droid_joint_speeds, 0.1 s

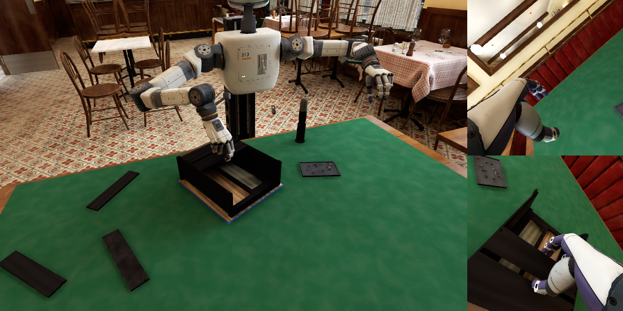R joints 56 61 -52 110 71 -79 17, 518 -281 890, -20 -8 -98, 89 41 -21, 58, tips 15 10 124, 24 83 126, 7 83 126, -10 40 66, -21 39 60. L joints 29 84 -23 121 58 -36 33, 558 340 1022, 48 -13 -87, -84 22 -50, 70, tips 15 -5 124, 24 -89 125, 6 -89 125, -10 -40 66, -21 -39 60. Torso joints 623. Base. Camera 1359 -470 1441, -80 23 -55, 30 95 -4

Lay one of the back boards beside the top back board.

[-0.03, 0.06, 0.01, 0.08, 0.02, 0.01, 0.03, 0.40, 0.000, 0.000, 0.000, 0.000, 0.000, 0.000, 0.000, 0.000, 0.000, 0.000, 0.000, 0.000, 0.000, 0.000, 0.000, 0.00, 0.00, 0.00, 0.00, 0.00, 0.00, 0.00, 0.28, 0.000, 0.000, 0.000, 0.000, 0.000, 0.000, 0.000, 0.000, 0.000, 0.000, 0.000, 0.000, 0.000, 0.000, 0.000, 0.000, 0.000, 0.000, 0.00]
